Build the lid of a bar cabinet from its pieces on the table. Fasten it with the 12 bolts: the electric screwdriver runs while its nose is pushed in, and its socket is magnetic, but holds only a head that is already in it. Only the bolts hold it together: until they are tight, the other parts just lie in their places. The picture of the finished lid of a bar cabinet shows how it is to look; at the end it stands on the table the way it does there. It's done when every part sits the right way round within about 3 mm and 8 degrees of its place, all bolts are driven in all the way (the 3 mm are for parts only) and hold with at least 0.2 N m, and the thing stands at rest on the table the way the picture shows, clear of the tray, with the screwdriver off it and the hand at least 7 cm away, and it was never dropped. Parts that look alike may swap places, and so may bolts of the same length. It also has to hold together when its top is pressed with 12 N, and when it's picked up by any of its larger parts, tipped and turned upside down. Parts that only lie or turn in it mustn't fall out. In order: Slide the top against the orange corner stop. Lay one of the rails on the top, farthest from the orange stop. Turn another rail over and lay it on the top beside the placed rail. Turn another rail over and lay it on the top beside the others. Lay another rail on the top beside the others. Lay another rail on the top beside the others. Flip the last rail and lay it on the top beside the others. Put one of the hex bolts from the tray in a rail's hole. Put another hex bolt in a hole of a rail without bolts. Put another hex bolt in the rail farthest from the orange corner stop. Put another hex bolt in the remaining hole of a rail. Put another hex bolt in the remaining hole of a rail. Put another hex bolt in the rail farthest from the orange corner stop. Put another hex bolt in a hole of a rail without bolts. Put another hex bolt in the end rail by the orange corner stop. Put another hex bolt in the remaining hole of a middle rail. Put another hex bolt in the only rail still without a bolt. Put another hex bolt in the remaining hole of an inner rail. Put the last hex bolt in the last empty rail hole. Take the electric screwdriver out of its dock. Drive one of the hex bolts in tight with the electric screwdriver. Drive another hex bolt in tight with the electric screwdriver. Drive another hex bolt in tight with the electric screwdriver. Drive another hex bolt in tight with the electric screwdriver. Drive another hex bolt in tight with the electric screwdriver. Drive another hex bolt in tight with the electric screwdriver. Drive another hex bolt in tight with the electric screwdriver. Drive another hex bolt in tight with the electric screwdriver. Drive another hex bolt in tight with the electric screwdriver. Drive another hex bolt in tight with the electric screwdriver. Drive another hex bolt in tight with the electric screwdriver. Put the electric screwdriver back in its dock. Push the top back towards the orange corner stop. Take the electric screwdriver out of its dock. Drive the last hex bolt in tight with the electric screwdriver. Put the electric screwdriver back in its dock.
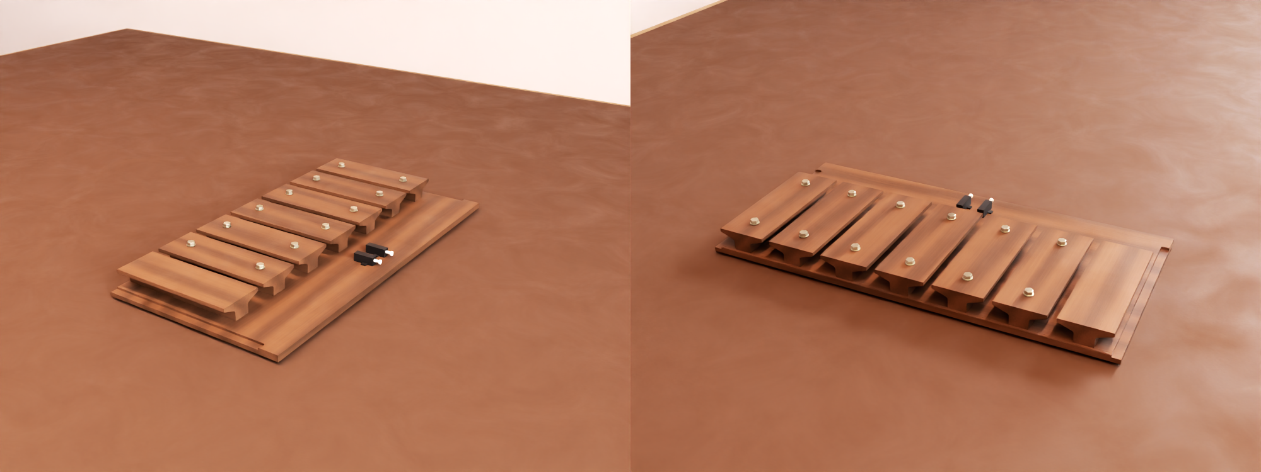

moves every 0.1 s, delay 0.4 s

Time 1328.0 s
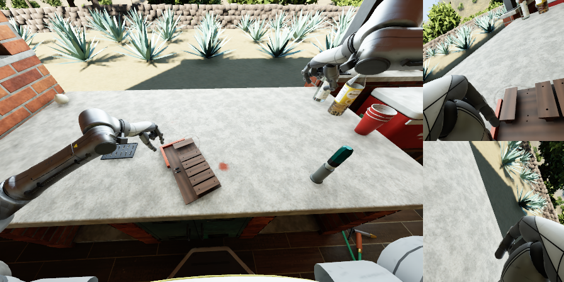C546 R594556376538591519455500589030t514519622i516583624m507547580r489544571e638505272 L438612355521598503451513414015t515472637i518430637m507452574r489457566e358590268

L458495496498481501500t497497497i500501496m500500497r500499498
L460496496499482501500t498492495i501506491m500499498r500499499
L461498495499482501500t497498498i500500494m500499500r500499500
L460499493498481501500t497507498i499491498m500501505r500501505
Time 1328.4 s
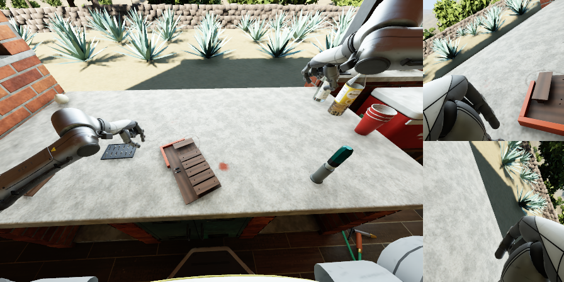C546 R594556376538591520455500589030t514519622i516583624m507547580r489544571e638505272 L419610356519598506476511404006t516466633i519435633m507452570r489456562e353585259

L461500492498482501500t498515495i498483500m500502508r500502508
L462501491498482501500t497518494i497480500m500500506r500501508
L463502489498481501500t498512495i498488499m500500507r500501506
L463501488498481501500t499507498i499494500m499500506
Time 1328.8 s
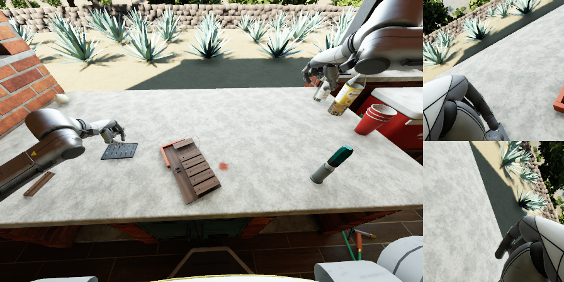C546 R594556376538591520455500589030t514519622i516583624m507547580r489544571e638505272 L401608355517598509504508400000t518459629i520441623m507452568r489454560e349582250

L464501487498482501500t500502499i500499500
L464502486498482501500m500500501
L464503485498481501500t500499500i500501500
L466505483498481501500
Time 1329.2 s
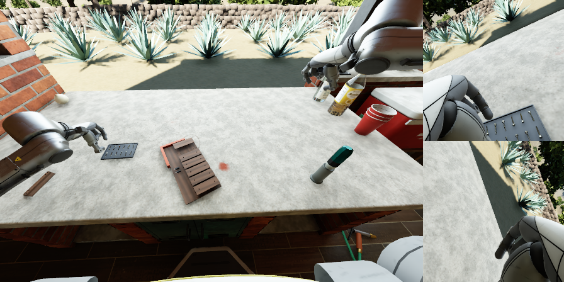C546 R594556377538591519455500589030t514519622i516583624m507547580r489544571e638505272 L384609352514599510531505405025t515478623i517420623m507453576r489456570e348580242

L467507482498482501500
L467508482498482501500
L466507481498482501500
L466507480497481501500
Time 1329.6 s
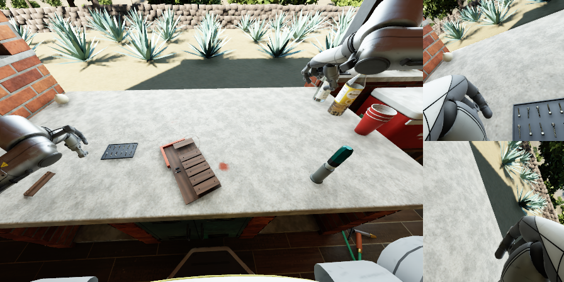C546 R594556377538591520455500589030t514519622i516583624m507547580r489544571e638505272 L368609346511599511556503417027t515479622i517419623m507453580r489457571e347579236

L467507480497481501500
L467508480498482501500
L466508480498482501500
L466507480497481500500
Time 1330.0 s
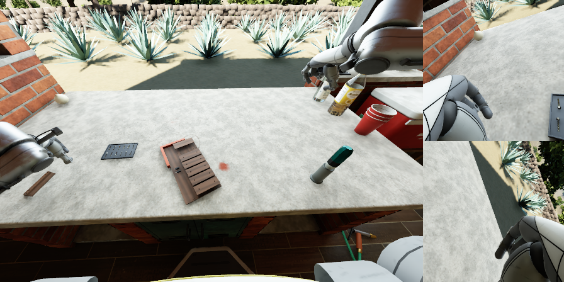C546 R594556377538591519455500589030t514519622i516583624m507547580r489544571e638505272 L353612339507599512576502435026t515479622i517420623m507453580r489457571e347580230

L467507480497482500500e500500498
L468509481498483501500
L473513484498485501500
L482518489499490501500
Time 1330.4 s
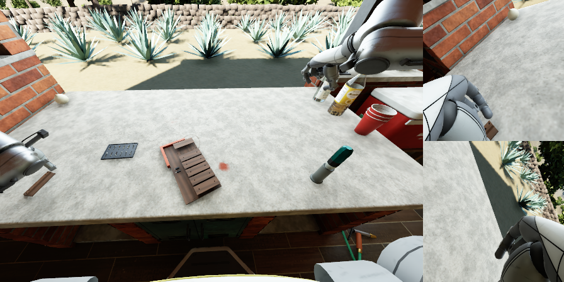C546 R594556377538591519455500589030t514519622i516583624m507547580r489544571e638505272 L339615332504599511590501456026t515479622i517420623m507453580r489457571e348582226

L491519493499494501500
L498516497
L501509499
L501503499
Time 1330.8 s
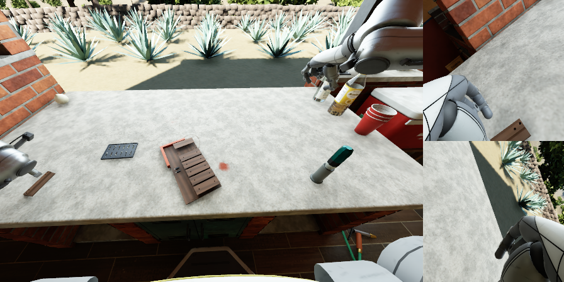C546 R594556377538591520455500589030t514519622i516583624m507547580r489544571e638505273 L323620323502600508599500483026t515479622i517420623m507453580r489457571e348583225

hold
hold
hold
hold
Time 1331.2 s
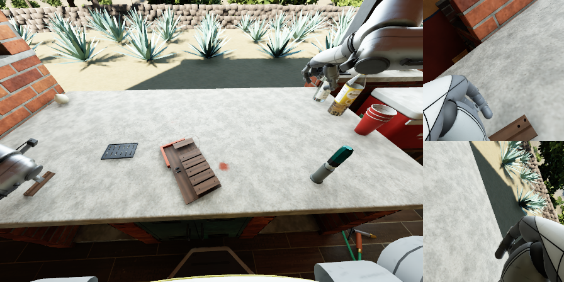C546 R594556377538591519455500589030t514519622i516583624m507547580r489544571e638505272 L321627321501600507599500489026t515479622i517420623m507453580r489457571e350586224

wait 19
L501502500
L501506500e500500502
L501510500
L501514500
L501514500
L500510500500500500500
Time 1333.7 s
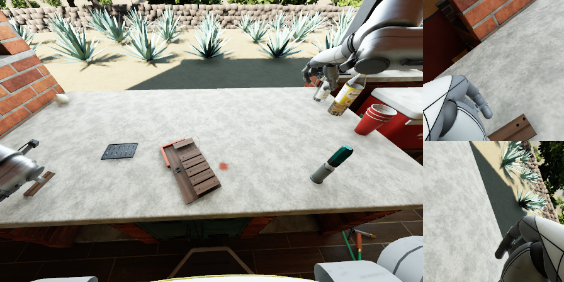C546 R594556377538591520455500589030t514519622i516583624m507547580r489544571e638505273 L321627321501600507599500489026t515479622i517420623m507453580r489457571e350586225

L500505499
hold
L501500499
Lt500498499i500502500
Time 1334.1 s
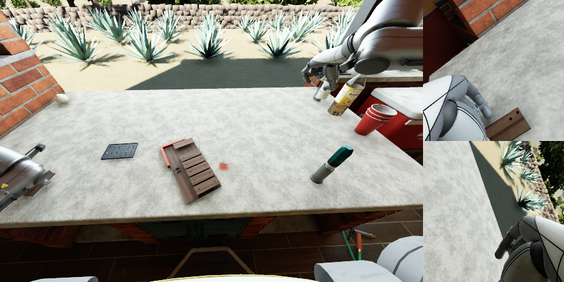C546 R594556377538591519455500589030t514519622i516583624m507547580r489544571e638505273 L321634322501600507599500489026t515479622i517420623m507453580r489457571e351589225

Lt501495500i501505501
Li501505500
Lt501496500i501505500
Lt501495500i500505500
Li500504500
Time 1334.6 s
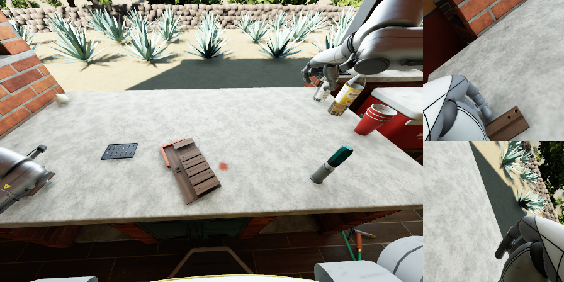C546 R594556377538591520455500589030t514519622i516583624m507547580r489544571e638505273 L321635322501600507599500489026t515478622i517420623m507453580r489457571e351589225

Lt500499500i499500500
Lt500495498i501505498m500500499r500499499
Lt500495498m500500497r500499498
Lt500495499r500500497
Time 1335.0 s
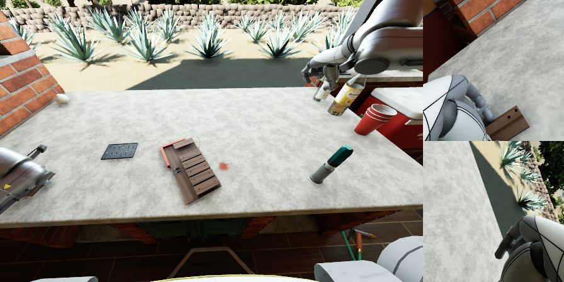C546 R594556377538591519455500589030t514519622i516583624m507547580r489544571e638505273 L321635322501600507599500489017t516472623i517426624m507453580r489457571e351589225

Lt501494499m500500497r500500497
Li501506499m500500497
Lt501492498i501507498r500499498
Lt500492498i501508498m500499498r500499498
Lt500491498i501509498m500499498r500499498
Lt500490497i501509497m500500498r500500498
Lt501489497i502510497m500500498r500500498
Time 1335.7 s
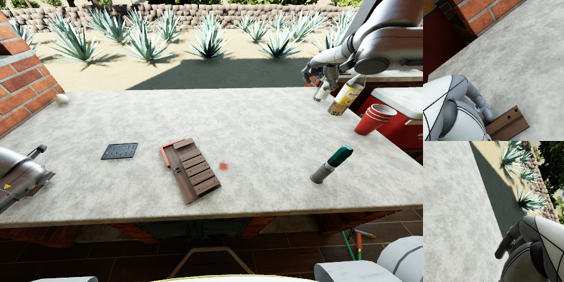C546 R594556377538591519455500589030t514519622i516583624m507547580r489544571e638505273 L321635322501600507599500489017t516472622i518426623m507453576r489456567e351589225

Lt501488497i502511496m500500498
Lt501487497i502512496r500499499
Lt501487496m500500498r500499499
Lt501486496i502513495r500499498
Lt501485496i502514495m500499498
Lt501484495i502515494
Lt501484495m500499499r500500499
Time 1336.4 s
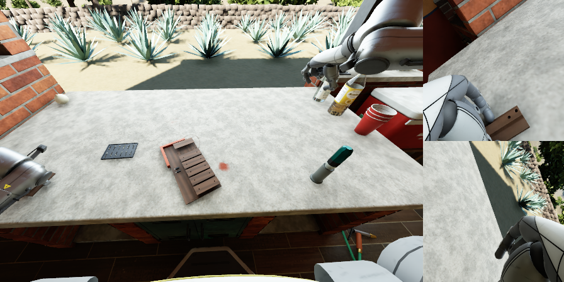C546 R594556377538591520455500589030t514519622i516583624m507547580r489544571e638505273 L321635322501600507599500489017t516472623i518427623m507452571r489455563e351589225

Lt501484495m500500499
Lt501484495
Lt501484495
Lt501484495
Lt501484495
Lt501484495
Lt501484495
Lt501484495
Lt501484495
Lt501484495
Lt501484495
Lt501484495
Lt501484495
Lt501484495
Lt501484495
Lt501484495
Lt501484495
Lt501484495
Lt501484495
Lt501484495
Lt501484495
Lt501484495
Lt501484495
Lt501484495
Lt501484495
Lt501484495
Lt501484495
Lt501484495
Lt501484495
Lt501484495
Lt501484495
Lt501484495
Lt501484495
Lt501484495
Lt501484495
Lt501484495
Lt501484495
Lt501484495
Lt501484495
Lt501484495
Lt501484495
Lt501484495
Lt501484495
Lt501484495
Lt501484495
Lt501484495
Lt501484495
Lt501484495
Lt501484495
Lt501484495
Lt501484495
Lt501484495
Lt501484495i503515495
Lt501484495
Lt500484495
Lt501484495
Lt501484495
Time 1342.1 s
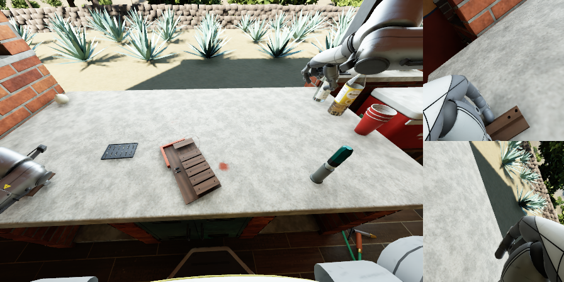C546 R594556377538591519455500589030t514519622i516583624m507547580r489544571e638505273 L321635322501600507599500488017t516472623i517427623m507451568r489454561e351589225

Lt501484495
R499499499t500499501i500501501 L500499500t501484495
R495499499500497501500 L500495499t501484495
R490499498500494501500t499498502i500502502 L501488500t501484495
R481500497500490501500t499497503i500503503 L505478502499501498500t501485495
R473500497499486502500i500502502 L511471505499501495500t501485495
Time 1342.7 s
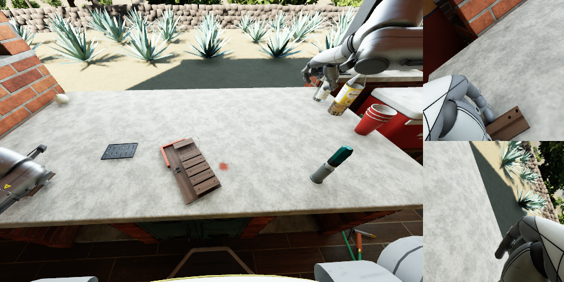C546 R594556377538591519455500589030t514519622i516583624m507547580r489544571e638505273 L321635322501600507599500489017t516472623i518427624m507451568r489454561e351589225

R468499498499483503500t499495504i500504504 L521471510498501490500t501485495e495488518
R466499499499482503500t500499501i500501501 L531474515496501486500t501485495
R466499499499482503500t499496504i500504504 L536475518495501484500t501485495e494482531
R466498499499482503500t500499501i500501501 L539477520495502482500t501485495e490467530
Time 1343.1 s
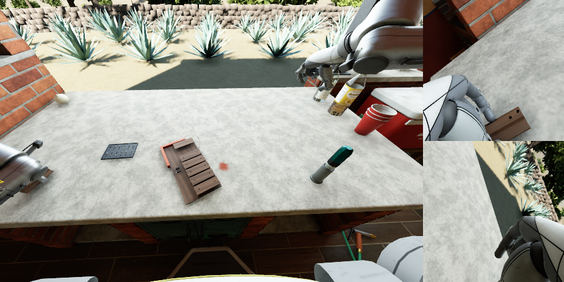C546 R587556376534591523444499583035t514516625i516586627m507547580r489544571e638505273 L322628323503600506599498488017t516472623i519426624m507451568r489454561e350587226

R466498497499482503500t499496504i500504504e489492513 L540477520495502481500t501485495e490459529
R465498497499482503500t500499501i500501501 L540476520495502481500t501485495e493459529
R466499498500482504500t499496503i500503503 L540476519495502481500t501485495e497462529
R467500499501481504500t499498501i500501501 L540477518495501481500t501485496e500471528
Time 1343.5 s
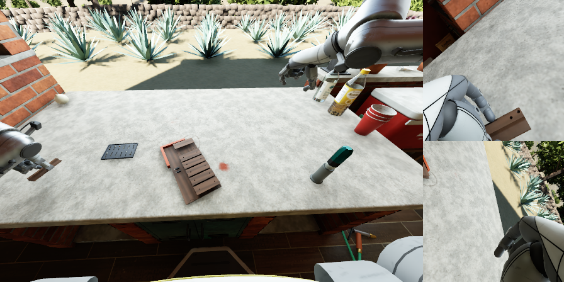C546 R574556376525592529427499568039t513513629i516589630m507547580r489544571e636503277 L335619328520598502597480487017t516472622i519427624m507451568r489454561e348582235

R467500498502481503500t499496502i500504502 L540478519496501481500t501485496e503480529
R467500498502482503500t500499501i501501501 L540481519496501480500t501485496e505490531
R467500499503482503500t499496501i500504501 L540481520495502481500t501485495i501515493e507492532
R467503499503482504500t500499500i500501500 L541483520495502481500t501485495e508496533
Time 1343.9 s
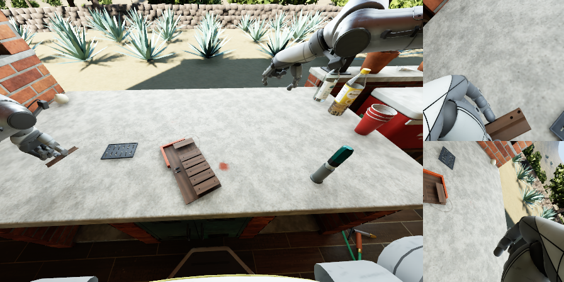C546 R556556376511593534410495542046t512508633i516594634m507547580r489544571e631500283 L356608338549587492586451487017t516472622i519427624m507451568r489454561e345565247

R467502498504483504500t500497500i500503500e490509522 L542483520496501481500t501485495e509496531
R467503497505483504500t499497500i500503500 L543484519496501481500t501485495e511501531
R467502497506483504500t499494500i500506500 L544484518496501481500t501485495
R468505497506483504500t500498500i500501500 L544487518495501481500t501485495
